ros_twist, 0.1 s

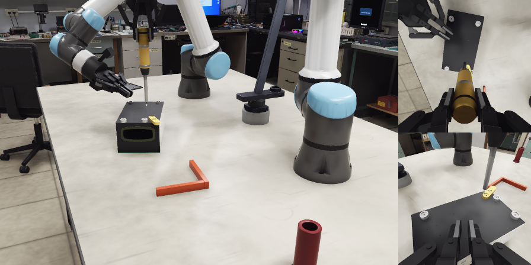R 471 -51 154, -57 68 -46, 76 64 1, 10. L 435 61 346, 0 0 -100, -97 24 0, 30. Camera 755 1112 471, -40 -84 -36, -91 42 1

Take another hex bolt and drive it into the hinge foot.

right_twist: {linear: {x: -0.059, y: -0.223, z: 0.005}, angular: {x: -0.33, y: -0.32, z: 0.09}}
right_gripper: {position: 0.009}
left_twist: {linear: {x: -0.013, y: 0.094, z: -0.051}, angular: {x: 0.00, y: 0.00, z: 0.00}}
left_gripper: {position: 0.000}
